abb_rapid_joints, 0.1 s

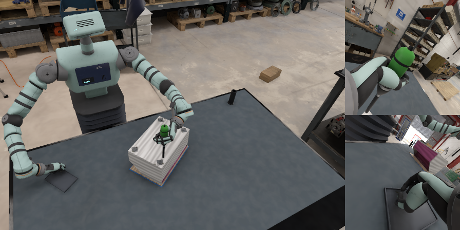R joints 30 53 -30 72 138 -98 -53, 425 -310 11, -20 17 -96, 6 98 16, 1, tips 15 29 90, 15 50 92, 6 36 62. L joints 69 40 -24 54 128 -63 44, 695 142 365, -9 -97 -22, -100 7 7, 0, tips 12 -34 103, 17 -39 104, 4 -37 101. Torso joints 246. Base. Camera 1314 -112 1151, -64 34 -69, 42 90 5
T_ROB_R: MoveAbsJ [30.5,53.5,-29.5,71.5,138.1,-97.6,-53.2], vmax, fine, tool0;
T_ROB_R: g_MoveTo 0.8;
T_ROB_R: Set_thumb [15.0,29.5,90.4];
T_ROB_R: Set_index [15.2,49.6,91.6];
T_ROB_R: Set_middle [5.7,36.1,62.4];
T_ROB_L: MoveAbsJ [68.6,39.8,-23.7,54.0,127.8,-62.5,44.4], vmax, fine, tool0;
T_ROB_L: g_MoveTo 0.0;
T_ROB_L: Set_thumb [12.3,-34.4,102.5];
T_ROB_L: Set_index [17.4,-39.3,103.5];
T_ROB_L: Set_middle [3.9,-37.2,101.3];
Set_torso [246.5];
Set_base [0.0,0.0,0.0];

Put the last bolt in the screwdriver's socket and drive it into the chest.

T_ROB_R: MoveAbsJ [29.5,52.9,-29.4,71.4,137.3,-96.9,-54.1], vmax, fine, tool0;
T_ROB_R: g_MoveTo 0.5;
T_ROB_R: Set_thumb [15.1,29.0,90.5];
T_ROB_R: Set_index [15.1,49.9,91.7];
T_ROB_R: Set_middle [5.7,36.2,62.6];
T_ROB_L: MoveAbsJ [68.7,39.8,-23.8,54.0,127.7,-62.5,44.6], vmax, fine, tool0;
T_ROB_L: Set_thumb [17.6,-53.2,94.7];
T_ROB_L: Set_index [15.5,-20.3,92.3];
T_ROB_L: Set_middle [4.0,-36.1,100.7];
Set_base [0.0,-0.1,0.0];
